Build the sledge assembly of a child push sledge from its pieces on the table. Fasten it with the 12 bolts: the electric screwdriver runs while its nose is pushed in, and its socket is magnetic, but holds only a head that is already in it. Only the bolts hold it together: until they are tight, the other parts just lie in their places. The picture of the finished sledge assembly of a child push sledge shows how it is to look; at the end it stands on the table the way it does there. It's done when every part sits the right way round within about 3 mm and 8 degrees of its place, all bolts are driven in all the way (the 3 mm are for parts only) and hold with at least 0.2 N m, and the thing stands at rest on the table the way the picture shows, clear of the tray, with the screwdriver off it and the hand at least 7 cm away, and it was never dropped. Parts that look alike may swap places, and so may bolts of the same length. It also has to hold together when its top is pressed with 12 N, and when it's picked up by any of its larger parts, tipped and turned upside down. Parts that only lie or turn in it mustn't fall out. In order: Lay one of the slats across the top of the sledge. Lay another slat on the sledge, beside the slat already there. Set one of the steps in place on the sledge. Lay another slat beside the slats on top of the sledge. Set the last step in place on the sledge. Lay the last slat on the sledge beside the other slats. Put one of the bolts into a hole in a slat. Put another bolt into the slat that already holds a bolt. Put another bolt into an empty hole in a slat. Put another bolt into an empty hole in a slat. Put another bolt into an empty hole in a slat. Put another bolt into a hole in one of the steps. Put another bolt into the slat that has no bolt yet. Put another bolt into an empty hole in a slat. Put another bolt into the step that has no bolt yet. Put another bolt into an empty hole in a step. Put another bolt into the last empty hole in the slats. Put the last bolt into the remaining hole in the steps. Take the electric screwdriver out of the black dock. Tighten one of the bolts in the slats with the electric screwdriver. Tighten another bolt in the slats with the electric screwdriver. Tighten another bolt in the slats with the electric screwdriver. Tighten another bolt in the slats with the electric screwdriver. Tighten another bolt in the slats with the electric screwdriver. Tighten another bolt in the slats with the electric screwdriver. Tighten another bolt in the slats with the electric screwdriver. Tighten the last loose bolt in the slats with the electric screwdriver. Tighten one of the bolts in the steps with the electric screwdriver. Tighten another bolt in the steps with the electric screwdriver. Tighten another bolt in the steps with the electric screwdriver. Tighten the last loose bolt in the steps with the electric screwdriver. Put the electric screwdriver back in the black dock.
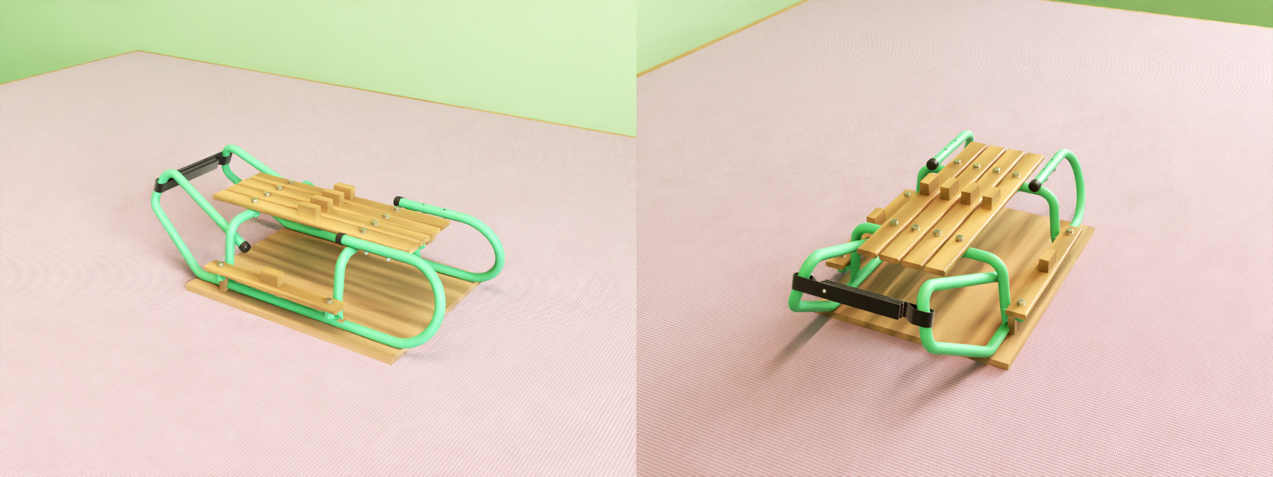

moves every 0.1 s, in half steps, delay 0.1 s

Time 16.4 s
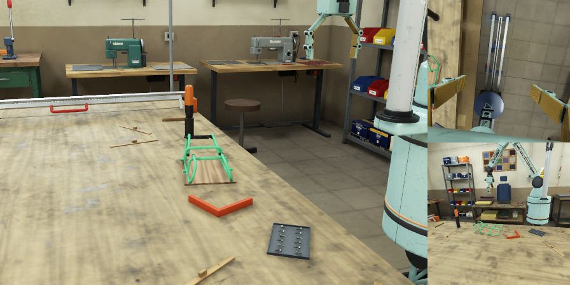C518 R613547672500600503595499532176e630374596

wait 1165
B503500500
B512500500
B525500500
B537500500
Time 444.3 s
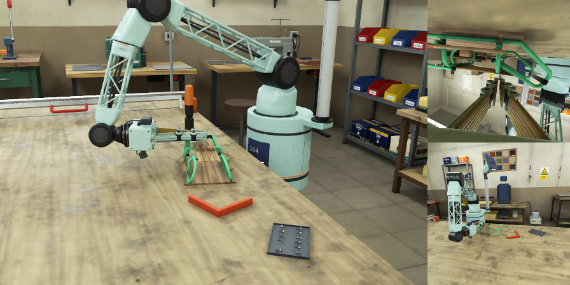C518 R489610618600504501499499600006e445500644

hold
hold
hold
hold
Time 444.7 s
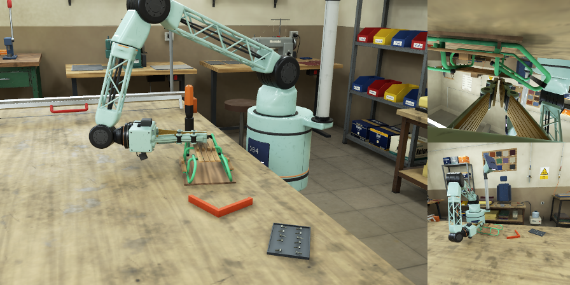C518 R489611618600504501499499600006e445501644

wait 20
R500502500
R500504500499500501500
R500504500
R500504500
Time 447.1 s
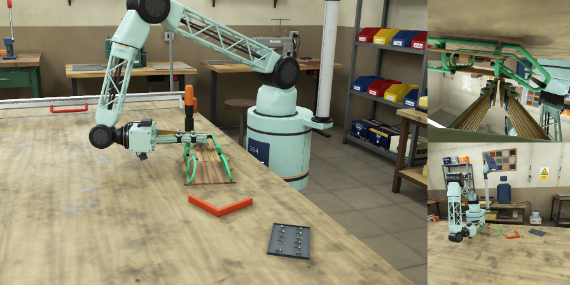C518 R489611618600505501499499600006e445502643

R500504500
R500504500
R500504500
R500504500
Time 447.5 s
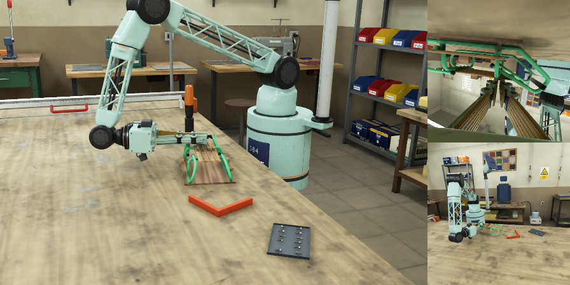C518 R489612618600505501499499600006e444502643

hold
R500504500
R500504500
R500504500
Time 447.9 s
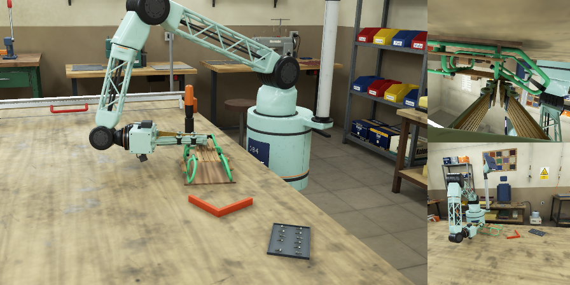C518 R489613618600505501499499600006e444503643

R500504500
R500504500
hold
hold
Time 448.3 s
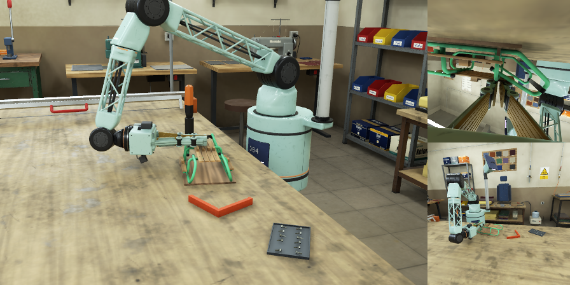C518 R489613618600505501499499600006e444504643

hold
hold
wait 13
R499502501500500500515
R499502501500500500505
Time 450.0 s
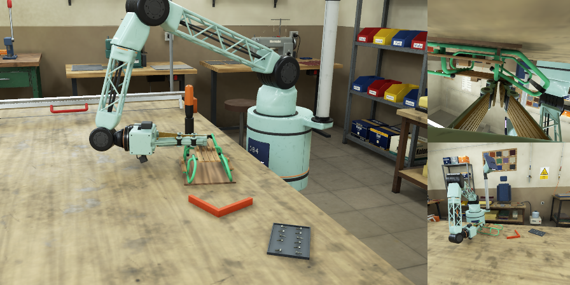C518 R489614618600505501499499600006e444504643

hold
hold
hold
hold
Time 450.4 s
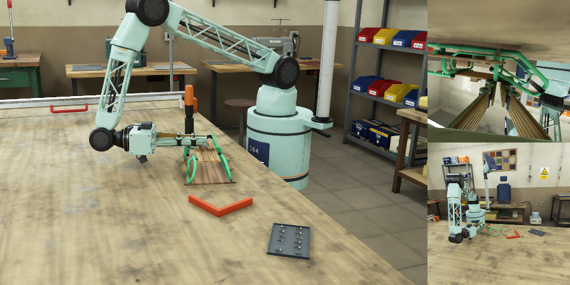C518 R489614618600505501499499600011e444504643

hold
hold
hold
hold
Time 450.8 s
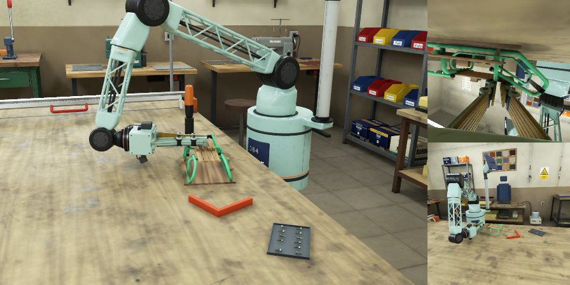C518 R489614618600505501499499600011e444504643

hold
hold
hold
hold
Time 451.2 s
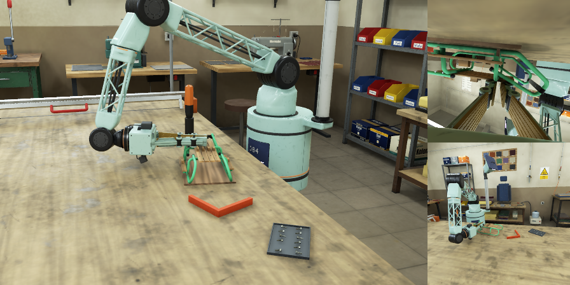C518 R489614618600505501499499600011e444504643

hold
hold
hold
hold
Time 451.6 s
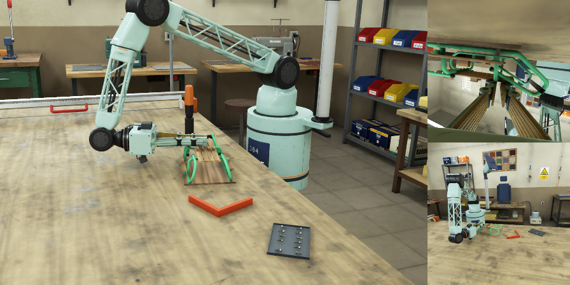C518 R489614618600505501499499600011e444504643

hold
hold
hold
hold
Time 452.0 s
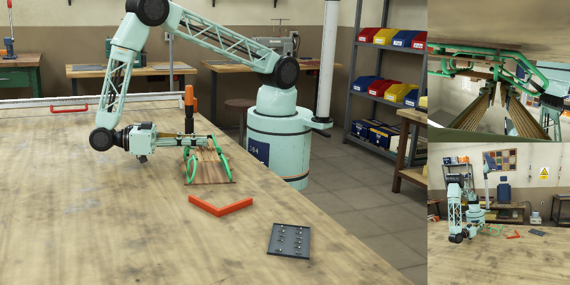C518 R489614618600505501499499600011e444504643

hold
hold
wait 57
R500498500
R499492499
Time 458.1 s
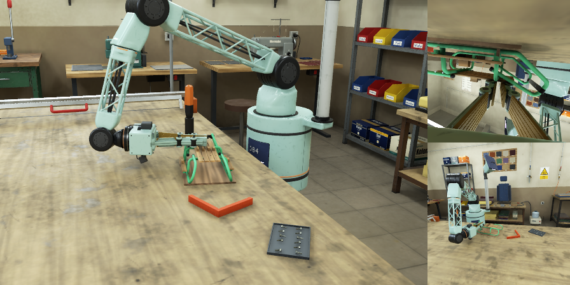C518 R489614618600505501499499600011e444504643

R500484497
R503476494500500503500
R510468482500500506500
R521462462499500513500
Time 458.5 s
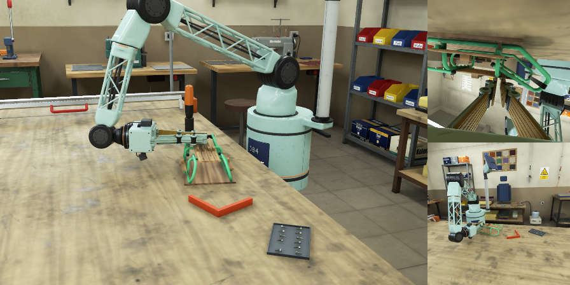C518 R490610617600506501499499600011e447498643

R532460440500502518500
R543462425500504524500
R548468417500504527500
R549472412502504528500
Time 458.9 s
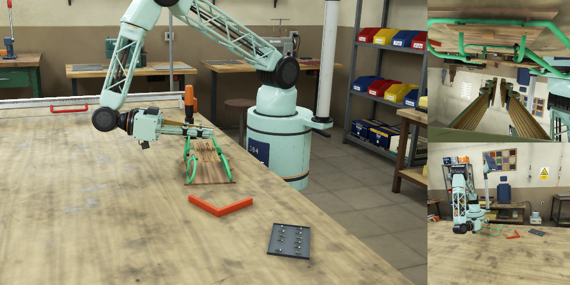C518 R497601604598521501500499600011e462481638

R548476411502506528500
R548474414499506528500
R548476414499508528500
R549480410500508530500
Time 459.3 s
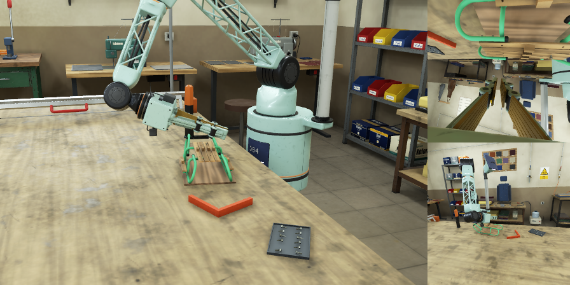C518 R508596585591541500501498600011e481466633

R549486404500508530500
R549492404500508530500
R549498407499508531500
R550504408499508531500
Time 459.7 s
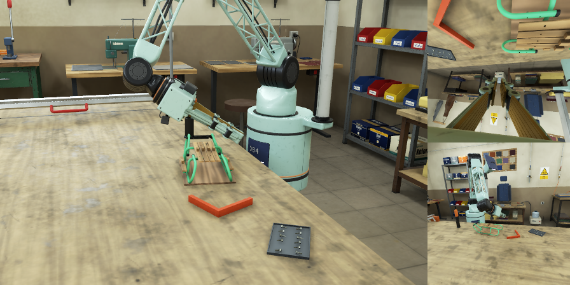C518 R518593567582557499504497600011e495458629

R549510407499508531500
R547518405500508530500
R549524407500508530500
R549532410497506530500
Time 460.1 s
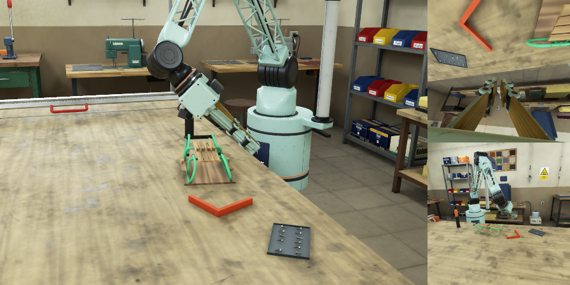C518 R530596545566575498507496600011e516453621

R549536412497506530500
R548540411499508528500
R546542413499508528500
R544546415499506528500
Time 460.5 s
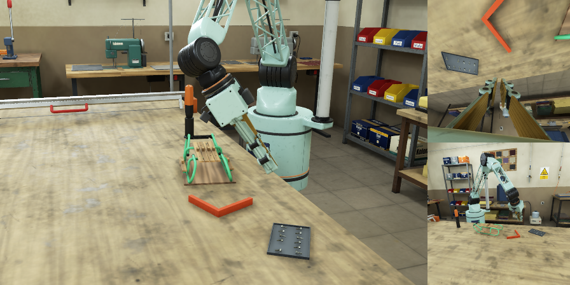C518 R540604526549587498511496599011e530456612

R545546417497506530500
R547548418497506530500
R547548421499506528500
R541546424499506526500
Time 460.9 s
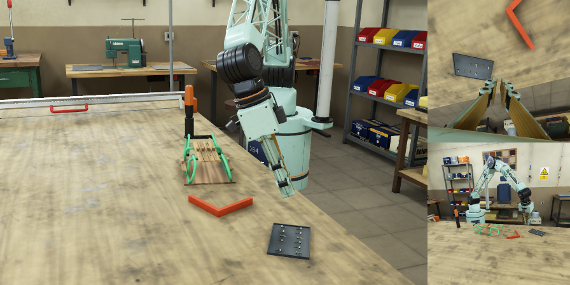C518 R550614508531595499514496599011e545464600

R535540434498504523500
R526536450498502517500
R518534465496502513500
R509528481498502509500
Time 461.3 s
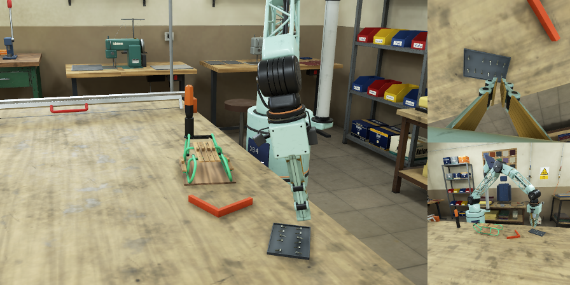C518 R557622495517599501516497599011e554473592

R505518491
R499510499
R499504501
hold
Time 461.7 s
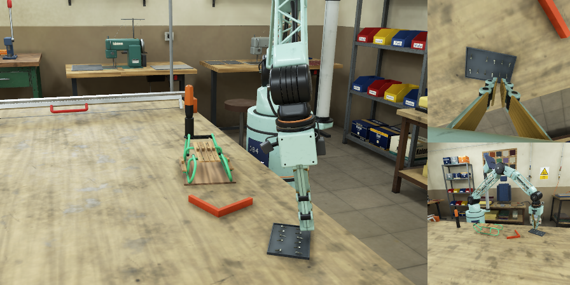C518 R558625494514599500517498599011e555474591

hold
hold
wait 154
R500502500
R499508499500502500500
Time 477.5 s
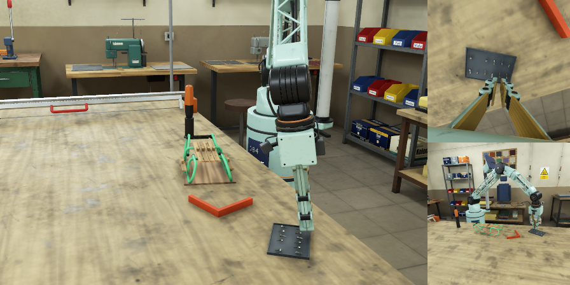C518 R558625494514599499517498599011e555474591

R497514500
R497516500
R499514501
R500510500
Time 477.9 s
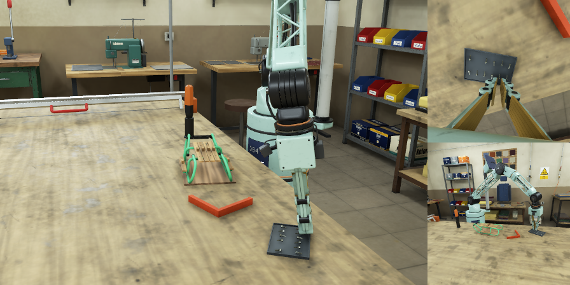C518 R558628494514599499518498598011e554475590

R500508500499500501489
hold
R500502500500500500500
hold
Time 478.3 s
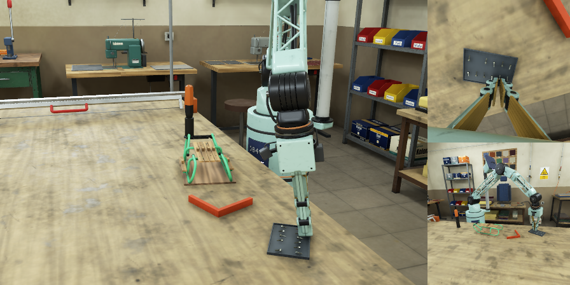C518 R558629494514599499517499598006e555475590

hold
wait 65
R500496503
R499480504
R491462516500500494500
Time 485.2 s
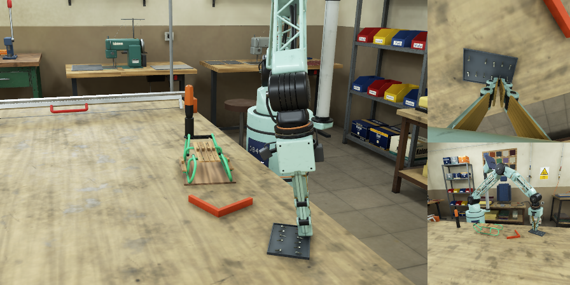C518 R558629494514599499518498598006e555474591

R477452538498498485500
R461456559496496475500
R449466578495496469500
R444478587497496465500
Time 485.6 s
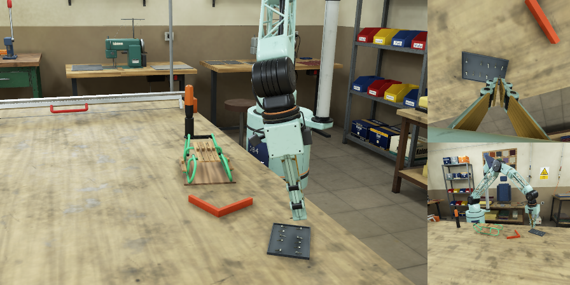C518 R553620501522597496516500599006e548466598

R443482591497494462500
R441484590498492460500
R440484588498492460500
R440484588499492462500
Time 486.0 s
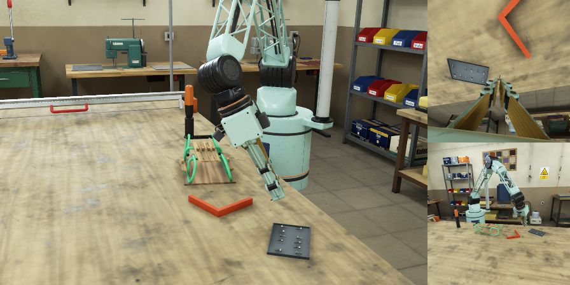C518 R539616523549587492513502599006e524461610

R440484588499492462500
R440484588499492462500
R443484591499492462500
R444484589499492462500
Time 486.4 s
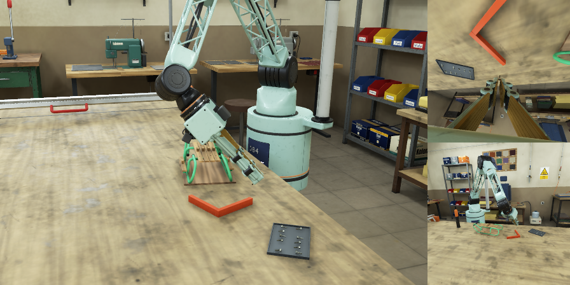C518 R526612542570571492509502600006e503465617

R442484588499492462500
R442484588499492462500
R442484588501490460500
R441484590501490460500
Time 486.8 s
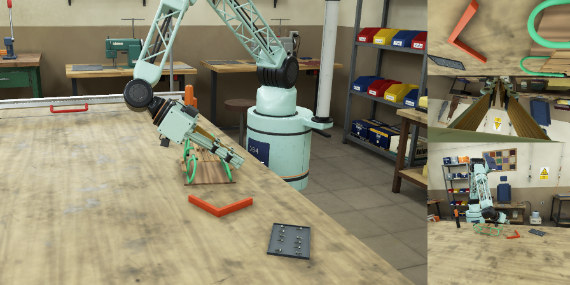C518 R514608561586551493507503600006e483474623

R442484588501490460500
R445484585499490462500
R446488581499490465500
R451496569500492467500
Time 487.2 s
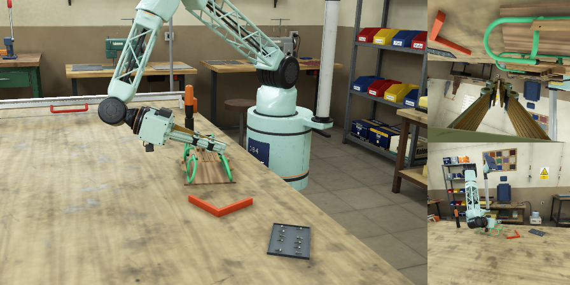C518 R503605577595531496503503600006e469483627

R462506554500494473500
R477516538500494482500
R490520520501494490500
R497516506
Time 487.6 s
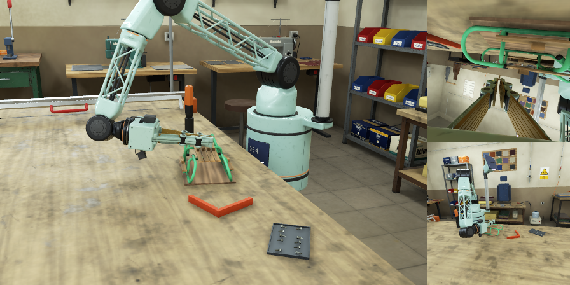C518 R494606590599512499501503600006e456498630

R500508500
hold
R500500500
hold
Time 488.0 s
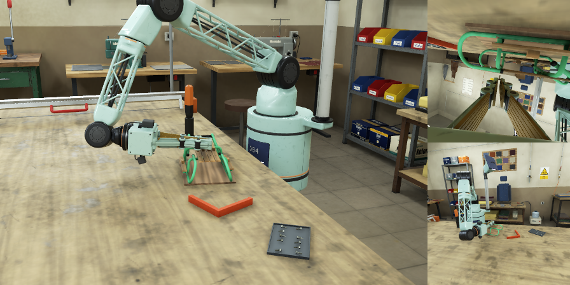C518 R494608590599511501499502600006e456499629

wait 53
R500502500
R500508500497500500500
R501514499
R501512499
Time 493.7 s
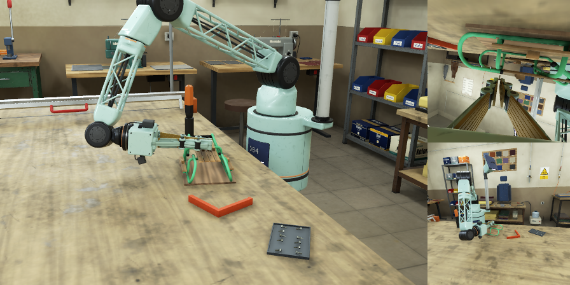C518 R494609590599511500499504600006e456500629

R500508500
R500504500
R500502500
hold
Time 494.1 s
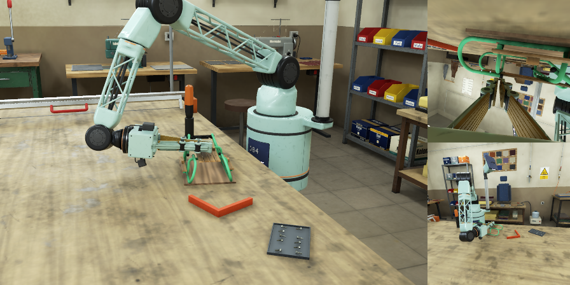C518 R494610590599511500499504600006e456501629

hold
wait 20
R500502500497500500500
R500504500
R500506500
